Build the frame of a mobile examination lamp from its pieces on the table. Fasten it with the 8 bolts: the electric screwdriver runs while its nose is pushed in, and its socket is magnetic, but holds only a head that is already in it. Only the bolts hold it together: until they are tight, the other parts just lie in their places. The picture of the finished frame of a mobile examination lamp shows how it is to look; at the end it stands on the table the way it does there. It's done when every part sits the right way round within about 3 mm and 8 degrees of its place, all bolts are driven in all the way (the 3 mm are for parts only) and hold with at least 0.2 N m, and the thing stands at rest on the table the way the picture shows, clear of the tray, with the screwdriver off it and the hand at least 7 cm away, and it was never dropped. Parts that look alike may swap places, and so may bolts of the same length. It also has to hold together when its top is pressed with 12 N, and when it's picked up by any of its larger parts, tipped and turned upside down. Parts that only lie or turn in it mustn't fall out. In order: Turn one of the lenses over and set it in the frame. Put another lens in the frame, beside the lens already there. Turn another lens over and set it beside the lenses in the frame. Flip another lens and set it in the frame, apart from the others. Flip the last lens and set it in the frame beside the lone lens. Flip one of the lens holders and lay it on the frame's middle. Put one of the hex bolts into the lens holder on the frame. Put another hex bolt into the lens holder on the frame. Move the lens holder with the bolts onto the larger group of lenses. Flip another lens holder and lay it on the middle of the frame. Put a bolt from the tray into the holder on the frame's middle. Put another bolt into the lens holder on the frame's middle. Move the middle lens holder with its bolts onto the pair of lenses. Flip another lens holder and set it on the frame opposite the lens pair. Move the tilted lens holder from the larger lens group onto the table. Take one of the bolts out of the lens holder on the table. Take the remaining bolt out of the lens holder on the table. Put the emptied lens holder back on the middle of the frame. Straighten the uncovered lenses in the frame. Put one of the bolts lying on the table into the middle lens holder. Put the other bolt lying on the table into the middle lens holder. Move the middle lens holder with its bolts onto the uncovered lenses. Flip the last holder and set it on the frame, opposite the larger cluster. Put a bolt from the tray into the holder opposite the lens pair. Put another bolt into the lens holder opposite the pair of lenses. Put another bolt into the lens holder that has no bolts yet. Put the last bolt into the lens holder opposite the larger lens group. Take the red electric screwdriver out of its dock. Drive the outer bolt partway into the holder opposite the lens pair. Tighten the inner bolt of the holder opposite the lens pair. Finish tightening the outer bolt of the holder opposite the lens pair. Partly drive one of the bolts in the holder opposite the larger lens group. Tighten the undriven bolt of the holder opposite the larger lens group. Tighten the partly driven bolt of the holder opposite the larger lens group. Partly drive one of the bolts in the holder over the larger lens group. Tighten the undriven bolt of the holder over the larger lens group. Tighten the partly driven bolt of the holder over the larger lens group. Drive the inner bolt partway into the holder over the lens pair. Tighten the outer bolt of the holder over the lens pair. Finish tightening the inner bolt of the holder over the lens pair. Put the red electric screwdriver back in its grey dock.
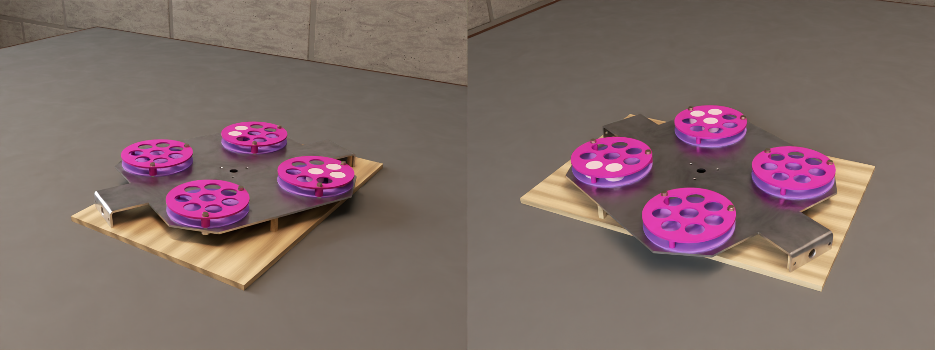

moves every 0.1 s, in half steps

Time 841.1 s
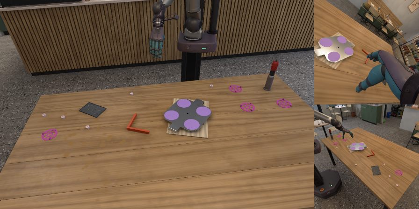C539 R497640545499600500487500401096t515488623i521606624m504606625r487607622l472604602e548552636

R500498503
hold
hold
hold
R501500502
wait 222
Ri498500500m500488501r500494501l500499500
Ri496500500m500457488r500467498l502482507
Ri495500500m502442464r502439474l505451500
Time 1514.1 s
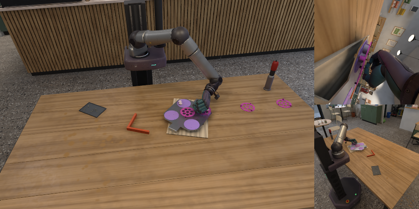C539 R543709492412544480522500403000t518539606i519551608m506543572r490541564l479539558e524616540

hold
hold
hold
hold
hold
hold
hold
hold
hold
hold
hold
hold
hold
hold
hold
hold
hold
hold
hold
hold
hold
hold
hold
hold
hold
hold
hold
hold
hold
hold
hold
hold
hold
hold
hold
hold
hold
hold
hold
hold
hold
hold
hold
hold
R497496502
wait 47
R496500501
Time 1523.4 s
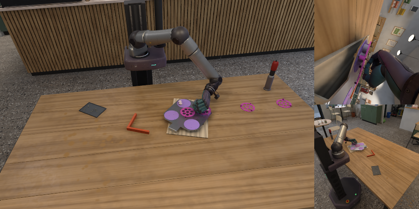C539 R543709493412544480522500403000t518539606i519551608m506543572r490541564l479539558e524615541

R497504502
R498508501
R498508501
hold
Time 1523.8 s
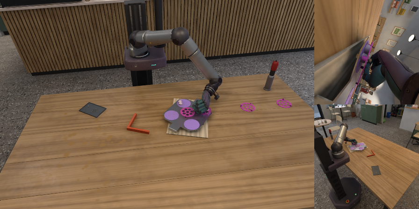C539 R543710493412544480522500403000t518539606i519551608m506543572r490541564l479539558e524616540

hold
hold
hold
hold
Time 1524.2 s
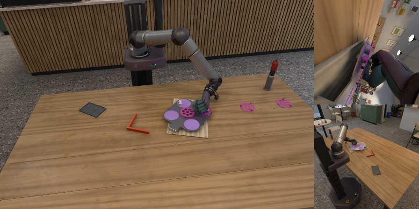C539 R543710493412544480523500403000t518539606i519551608m506543572r490541564l479539558e525616540

hold
hold
hold
hold
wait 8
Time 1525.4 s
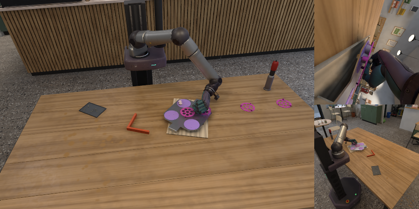C539 R543710493412544480522500403000t518539606i519551608m506543572r490541564l479539558e525616540

hold
hold
hold
hold
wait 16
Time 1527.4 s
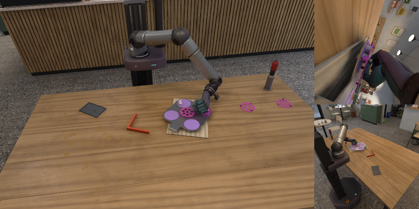C539 R543710493412544480522500403000t518539606i519551608m506543572r490541564l479539558e525616540

hold
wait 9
Rt500499500i500501500
Rt500496500i500503500
Rt500494500i499507500
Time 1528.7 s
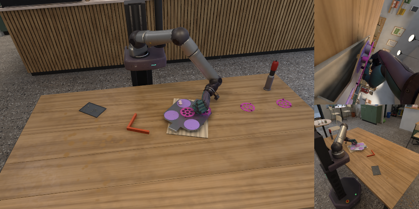C539 R543710493412544480522500403000t517538606i519553608m506543572r490541564l479539558e525616540

Rt500494500i499510500m500500501r500500501l500500501
Ri499508500m500500502
Rr500500502l500500501
Rt500499500
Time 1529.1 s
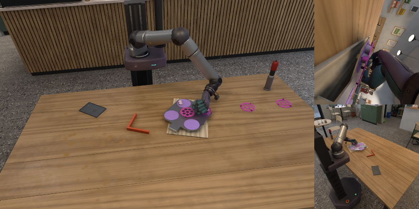C539 R543710493412544480522500403006t517532606i518562608m506543574r490541565l479539559e525616540

hold
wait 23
R498494501
R498490501
R497484502500502500500
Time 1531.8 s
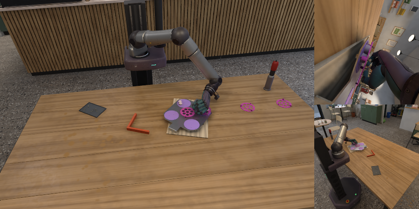C539 R543710493412544480523500403006t517532606i518563608m506543574r490541566l479539559e524616540

R495478504499502498500
R481472504498504494500
R463472507497506490500
R435476510497510482500
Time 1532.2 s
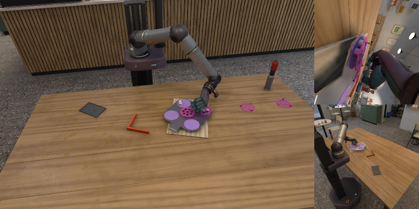C539 R541707493413546481521499402006t517532606i518563608m506543574r490541566l479539559e522612540

R412480512495512476500
R389488514492516469500i500499500
R371494517491518464500
R361498516490520463500
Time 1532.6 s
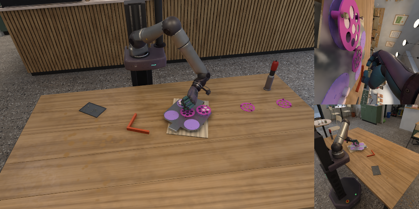C539 R526705495420557485513492401006t517532606i518562608m506543574r490541566l479539559e513601537

R357502517492520461500
R357502517493520463500
R356502520493520463500
R356500520492522461500
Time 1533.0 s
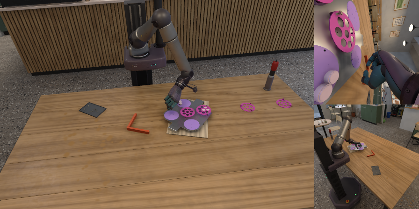C539 R502706498433574490499486401006t517532606i518562608m506543574r490541566l479539559e500590535

R355500518492522461500
R354500517492522461500t500502499i500498499r500500499
R354502517492520461500t501505498i501495498m500500497r500500497l501500497
R352502518492520461500
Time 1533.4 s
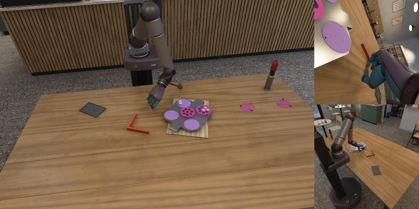C539 R479707500449586492485482403001t518535605i519559606m506543572r491541564l479539557e486582535

R354502520492520461500t500498501i500501501m500500501r500500501l500500501
R354502520492520461500t499497502l500500502
R355504521492520461500i499502501
R355504521490520463500l500500501
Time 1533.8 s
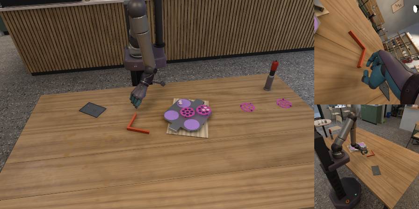C539 R457708503467594492471482406004t517533606i518561608m506543574r491541566l479539559e470577535

R353502522490522463500e359486513
R353502522492520461500
R354502524492520461500
R356504523491520460500
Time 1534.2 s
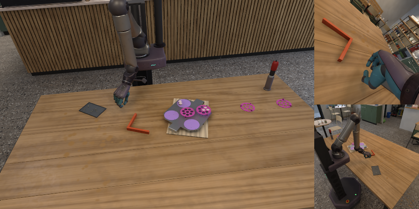C539 R435709506486599490457485411004t517533606i518561608m506543574r491541566l479539559e447575539

R358504522489520461500
R356504520490520463500
R356506520490518463500
R356506520490518463500e354516616
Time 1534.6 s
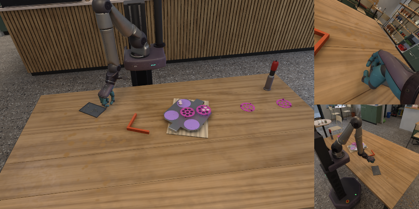C539 R417710509504599486447490416004t517533606i518561608m506543574r491541566l479539559e423575550

R360504522491518464500
R372504521492518469500
R391504520493516473500
R419502514495512479500
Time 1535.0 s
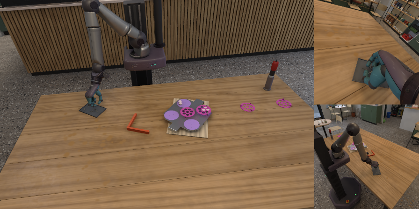C539 R395711512522596480437498422004t517533606i518561608m506543574r491541566l479539559e404579569

R443500509497508485500
R467500506
hold
hold
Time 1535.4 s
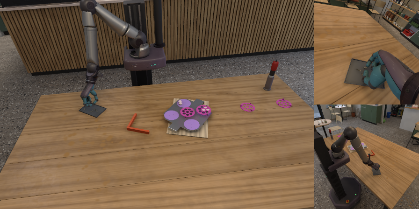C539 R390711513526594478435500424004t517533606i518561608m506543574r491541566l479539559e398581578

R500498500
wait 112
R503500500
R506506498500502500500
R511514495500504500500
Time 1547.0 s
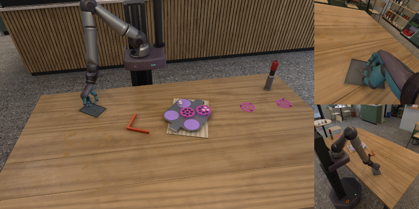C539 R390711513526594478435500424004t517533606i518561608m506543574r491541566l479539559e398582578

R518526487500506500500
R522534482500508500500
R522540482
R518540487500506500500
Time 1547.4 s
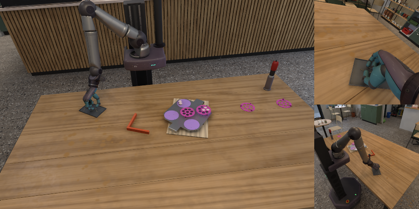C539 R393717510525594477432500426004t517533606i518561608m506543574r491541566l479539559e398584570

R511534495
R506526498
R503516500
hold
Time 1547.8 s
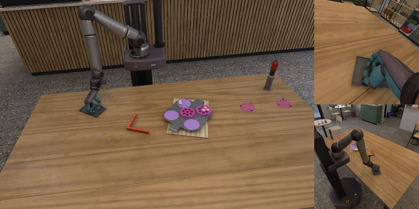C539 R394721509525594477431501427004t517533606i518561608m506543574r491541566l479539559e397588565

R501504502
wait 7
Rt501500500
hold
hold
Rt500505500i501496500
R500498500
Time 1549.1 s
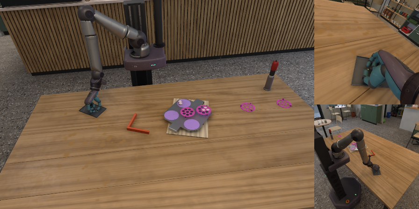C539 R394721509525594477431500427003t518534606i518560608m506543574r491541566l479539559e397589564

Ri500495500
Ri500496500
Ri500495500
Rt500501500i501495500
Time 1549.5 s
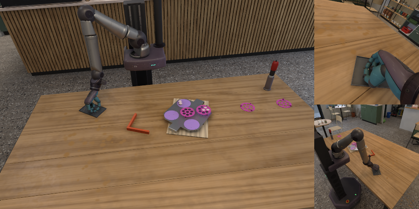C539 R394721509525594477431501427000t518538606i519554608m506543574r491541566l479539559e397589564

Rt499503500
Rt499504500
Rt500500499
Rt500500499i500497498m500500499r500500499l500500499
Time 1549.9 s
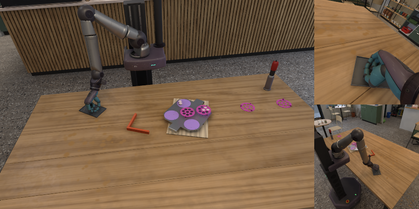C539 R394721509525594477431500427000t517539606i519552608m506543574r491541566l479539559e397589565

Rt500501499m500500497r500500497l500500498
Rl500500497
Rm500500498r499500497
Rt501502499m500500498l501501499
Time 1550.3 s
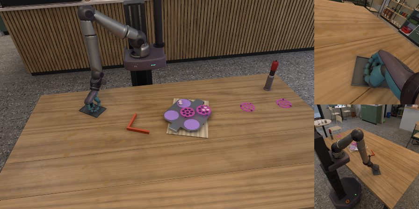C539 R394721509525594477431500427000t517538606i519551608m506543571r490541562l478539556e397589565

R501498502
R501494502l500500499
R501490502
R501486502
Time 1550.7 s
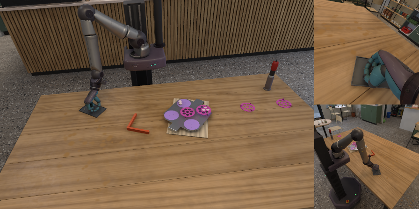C539 R394720509525594477431500427000t518538606i519551608m506543569r490540562l478540556e397588565

R501486502
R501488502
hold
hold
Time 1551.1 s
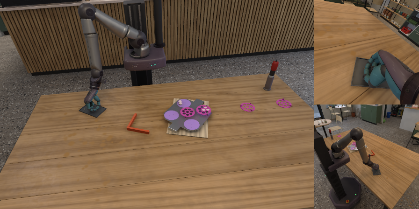C539 R394719509525594477431500427000t518538606i519551608m506543569r490540562l478539556e398587566

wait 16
R503496500t500502499
R503492500i500498499l501500501
R506486498498498501500m500500501r500500501
R511482492500494503500i500499499
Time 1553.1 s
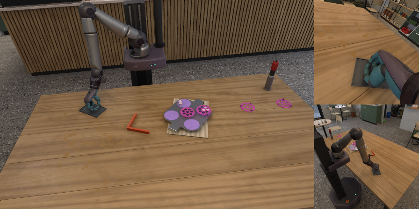C539 R394718509525594477432500427000t518538606i519551608m506543570r490540562l479539556e398586566

R522478482500488507500
R532474469500480510500m500500501r500500501l500500501
R546474457501474514500
R558478448498466518500t499501500m500500501
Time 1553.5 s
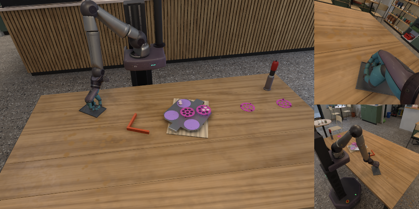C539 R398715505522595479438497422000t518539606i519551608m506543571r490540563l478539557e402583564

R568482441498462521500
R576486438498458524500t500501500
R580486440498456524500r500500501
R583488440496456522500
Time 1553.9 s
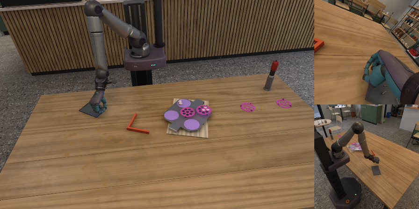C539 R410712494514598483460490409000t517538606i519552608m506543571r490540564l478539557e410581555

R582488443496456522500
R585488446495456521500m500501501
R585488451495456521500
R586488455494454519500
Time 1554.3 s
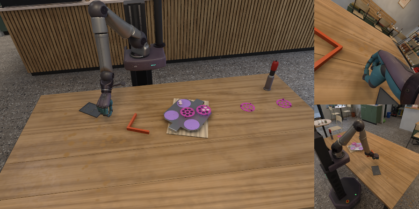C539 R423710485506598484484485402000t517539606i519552608m506544572r490540564l478539557e418580547

R585490461492454520500
R586490465492456520500
R587490467492456520500i500499500
R588490468491456519500
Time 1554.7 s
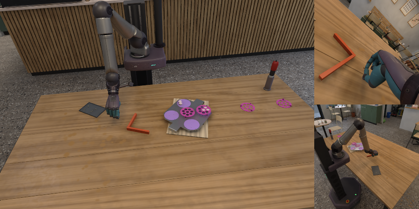C539 R436709479500598481510481402000t518539606i519552608m506544572r490540564l478539557e425580542

R588490471491454519500
R588490475490454517500
R590490477490454517500i500498499
R591490479492454516500
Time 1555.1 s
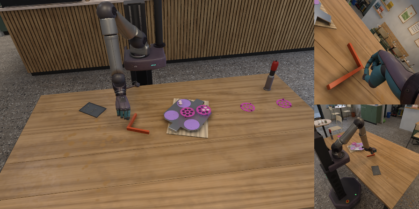C539 R448708475496597476533479408000t518539606i519552608m506544572r490540564l478539557e431580539

R590492481492454516500
R590492484491456514500t500501499
R589490487489456515500
R590490491489454515500e524504485
